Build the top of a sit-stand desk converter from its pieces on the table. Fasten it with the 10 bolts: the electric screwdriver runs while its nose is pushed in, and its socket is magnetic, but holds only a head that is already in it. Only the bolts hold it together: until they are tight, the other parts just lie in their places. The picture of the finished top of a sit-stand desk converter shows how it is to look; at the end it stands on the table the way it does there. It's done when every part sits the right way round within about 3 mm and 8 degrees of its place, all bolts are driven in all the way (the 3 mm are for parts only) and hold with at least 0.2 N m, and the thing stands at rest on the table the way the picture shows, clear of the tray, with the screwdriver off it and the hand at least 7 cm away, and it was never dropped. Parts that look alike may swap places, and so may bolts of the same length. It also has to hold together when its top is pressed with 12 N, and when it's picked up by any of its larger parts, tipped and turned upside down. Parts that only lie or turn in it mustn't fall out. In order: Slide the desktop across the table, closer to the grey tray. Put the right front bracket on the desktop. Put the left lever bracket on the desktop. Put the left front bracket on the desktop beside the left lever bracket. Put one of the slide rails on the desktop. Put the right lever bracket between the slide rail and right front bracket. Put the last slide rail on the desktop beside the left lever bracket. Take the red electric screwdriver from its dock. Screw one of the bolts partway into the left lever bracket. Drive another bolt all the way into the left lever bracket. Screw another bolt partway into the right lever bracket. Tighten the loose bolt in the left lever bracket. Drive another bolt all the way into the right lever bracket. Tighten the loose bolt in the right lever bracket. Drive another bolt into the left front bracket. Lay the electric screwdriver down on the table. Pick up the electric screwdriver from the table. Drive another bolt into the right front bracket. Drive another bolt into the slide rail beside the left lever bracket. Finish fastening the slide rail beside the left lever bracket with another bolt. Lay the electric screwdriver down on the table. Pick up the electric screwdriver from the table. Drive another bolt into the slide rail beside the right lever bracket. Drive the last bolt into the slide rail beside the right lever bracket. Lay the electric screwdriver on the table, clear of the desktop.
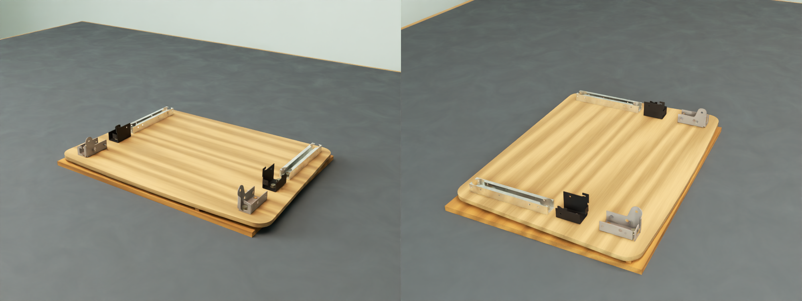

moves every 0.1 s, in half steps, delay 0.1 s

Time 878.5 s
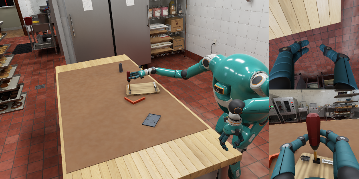C527 R472691692405510471471500596024t500479645i512521646m488521646e601694694 L608695458500600500600500507029t500524645i512478646m488477646e681626446

hold
R500502500
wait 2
R500498500
hold
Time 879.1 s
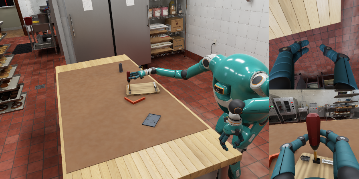C527 R472691692405510471471500596024t500479645i512521646m488521646e600694694 L608695458500600500600500507029t500524645i512478646m488477646e681626446

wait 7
R501500501
R501502501
R500504500
R500506500
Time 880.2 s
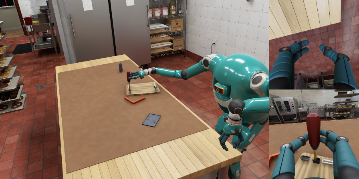C527 R472691692405510471471500596024t500479645i512521646m488521646e600694694 L608695458500600500600500507029t500524645i512478646m488477646e681626446

R500508500
R501510499
R501512499
hold
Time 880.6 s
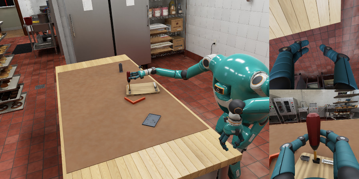C527 R472691692405509472471500596024t500479645i512521646m488521646e600695693 L608695458500600500600500507029t500524645i512478646m488477646e681626446

hold
R500510500500500497500
hold
hold
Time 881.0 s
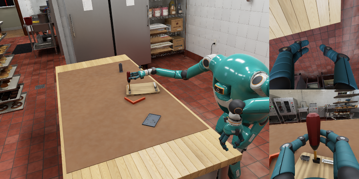C527 R472691692405510472471500596024t500479645i512521646m488521646e601695693 L608695458500600500600500507029t500524645i512478646m488477646e681626446

hold
hold
hold
hold
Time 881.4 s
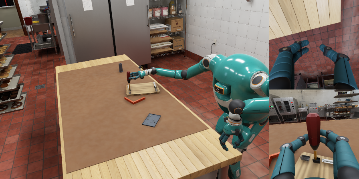C527 R472691692405510472471500596024t500479645i512521646m488521646e601695693 L608695458500600500600500507029t500524645i512478646m488477646e681626446

hold
hold
hold
R500506500
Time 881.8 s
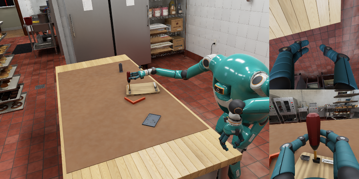C527 R472691692405510472471500596024t500479645i512521646m488521646e601695693 L608695458500600500600500507029t500524645i512478646m488477646e681626446

R500502500
R500500500
R500500500
hold
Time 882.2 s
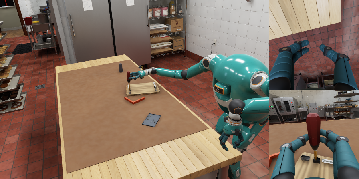C527 R472691692405510472471500596024t500479645i512521646m488521646e601694694 L608695458500600500600500507029t500524645i512478646m488477646e681626446

hold
hold
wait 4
R500500500
R500488500
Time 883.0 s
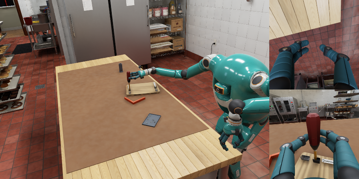C527 R472691692405510472471500596024t500479645i512521646m488521646e601694694 L608695458500600500600500507029t500524645i512478646m488477646e681626446

R500476500
R500470500m500482493
R501474499
R501486499
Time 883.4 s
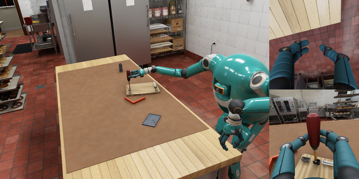C527 R472687692405511471471500596024t500479645i512521646m488521646e601692696 L608695458500600500600500507029t500524645i512478646m488477646e681626446

hold
hold
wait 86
R500490500
R501468499
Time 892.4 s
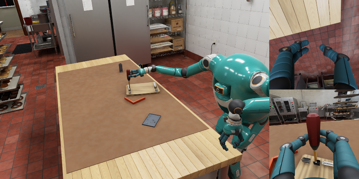C527 R472686692405511471471500596024t500479645i512521646m488521646e601691697 L608695458500600500600500507029t500524645i512478646m488477646e681626446

R518456501
R552466504
R582482505500498500500
R598492507
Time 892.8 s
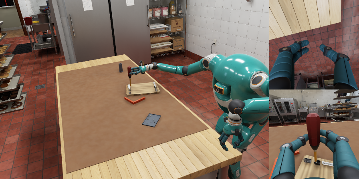C527 R480679692405511471471500596024t500479645i512521646m488521646e611688704 L608695458500600500600500507029t500524645i512478646m488477646e681626446

R602496508
R603498509500498500500
R603498509
R602498508499496501500
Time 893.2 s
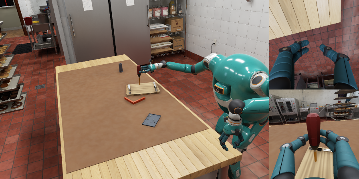C527 R502678694405511470470500595024t500479645i512521646m488521646e633689708 L608695458500600500600500507029t500524645i512478646m488477646e681626446

R600498509e595510492
R598500509
R591502508
R574502505501498501500
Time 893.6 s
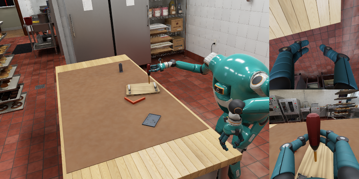C527 R524678696405511469469500595024t500479645i512521646m488521646e653691705 L608695458500600500600500507029t500524645i512478646m488477646e681626446

R552506504
R528514503500498500500
R510514501m500483494
R501508501
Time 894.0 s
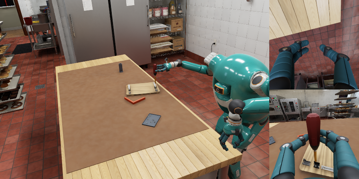C527 R533680696406511468468500595024t500479645i512521646m488521646e659694701 L608695458500600500600500507029t500524645i512478646m488477646e681626446

R500502500
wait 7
Ri500482493
hold
hold
hold
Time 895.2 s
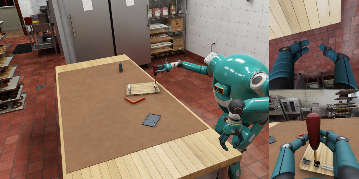C527 R533681696406511468468500595024t500479645i512521646m488521646e659694701 L608695458500600500600500507029t500524645i512478646m488477646e681626446

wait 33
R500500500
R500506500
R500512500
R500518500
R501522499
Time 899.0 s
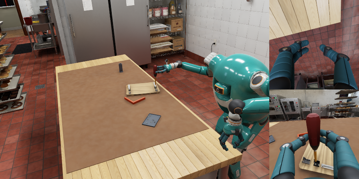C527 R533683696406511468468500595024t500479645i512521646m488521646e659696700 L608695458500600500600500507029t500524645i512478646m488477646e681626446

R501522499
R500520500
R500514500
R500508500
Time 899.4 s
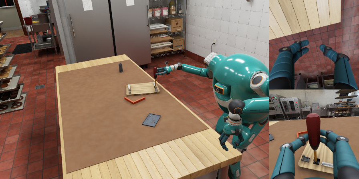C527 R533688696406511468468500595024t500479645i512521646m488521646e659698697 L608695458500600500600500507029t500524645i512478646m488477646e681626446

R500504500
hold
hold
hold
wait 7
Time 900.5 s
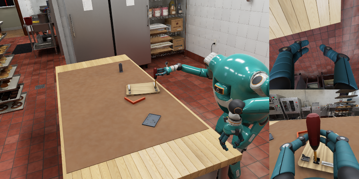C527 R533689696406511468468500595024t500479645i512521646m488521646e659699697 L608695458500600500600500507029t500524645i512478646m488477646e681626446

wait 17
R501500499
hold
hold
R500502500
hold
R499502499
R499502499
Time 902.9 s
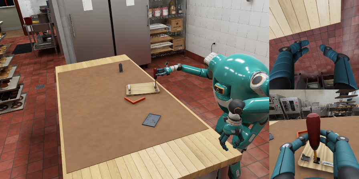C527 R533689696406511468468500595024t500479645i512521646m488521646e659699697 L608695458500600500600500507029t500524645i512478646m488477646e681626446

R500504500
hold
R501502499
R501502499
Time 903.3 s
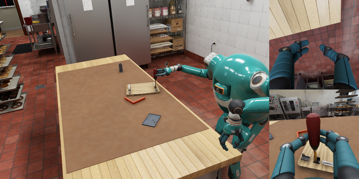C527 R533690696406511468468500595024t500479645i512521646m488521646e659700696 L608695458500600500600500507029t500524645i512478646m488477646e681626446

R500504500
hold
R501502501
R500500500
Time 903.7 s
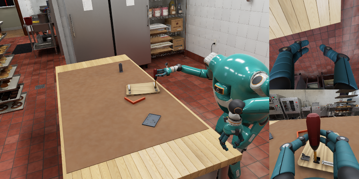C527 R533690696406511468468500595024t500479645i512521646m488521646e659700696 L608695458500600500600500507029t500524645i512478646m488477646e681626446

R500498500
hold
hold
hold
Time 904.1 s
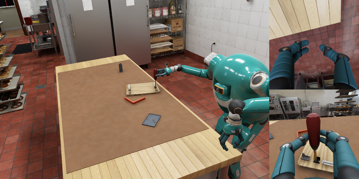C527 R533690696406511468468500595024t500479645i512521646m488521646e659700696 L608695458500600500600500507029t500524645i512478646m488477646e681626446

hold
hold
hold
hold
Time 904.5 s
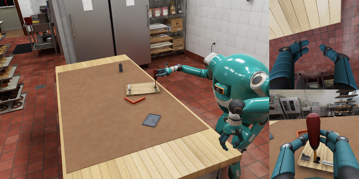C527 R533690696406511468468500595024t500479645i512521646m488521646e659700696 L608695458500600500600500507029t500524645i512478646m488477646e681626446

R500500500t500525489i500480493m500480493
R500502500t500527487i500479491m500479492
R500504500i500478491m500478491
R500504500
